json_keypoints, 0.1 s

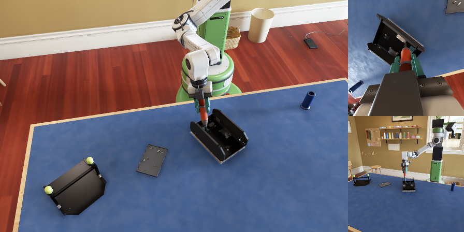R 766 -307 930, 27 12 -96, -33 -92 -21, 30. Base. Camera 1539 -594 1819, -64 13 -75, 20 98 0
{"arm": {"points": [733.4, -322.3, 1045.0, 773.8, -284.5, 935.6, 757.3, -330.3, 925.1]}, "base": [0.0, 0.0, 0.000]}

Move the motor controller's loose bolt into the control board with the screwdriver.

{"arm": {"points": [712.2, -333.8, 1034.5, 756.5, -304.7, 926.4, 750.3, -322.8, 920.8]}, "base": [-0.1, 0.0, 0.000]}
